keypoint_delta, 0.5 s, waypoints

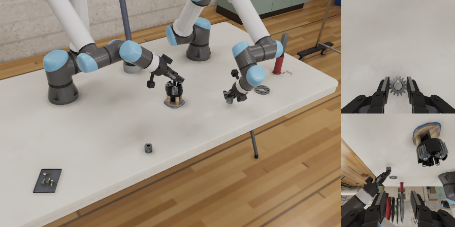R 35 762 1249, 65 64 41, -53 0 85, 46. L 302 924 1337, -19 78 59, 96 1 29, 31. Camera 985, 1 61 79, 100 -1 0

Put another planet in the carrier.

R500500500 L454418535482549396504531432
